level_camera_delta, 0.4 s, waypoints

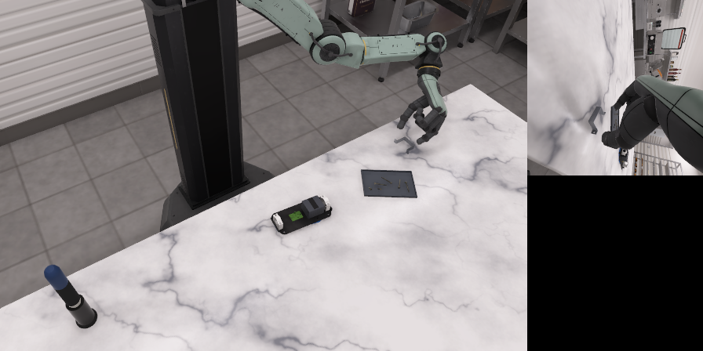R 450 942 970, -58 70 -40, 55 -2 -84, 37, tips 19 17 149, 19 95 150, 8 52 89, -13 48 80. Camera 996, 0 76 65, 100 0 0

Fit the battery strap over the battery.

R501536500500500500500t500500500i500500500m500500500r500500499
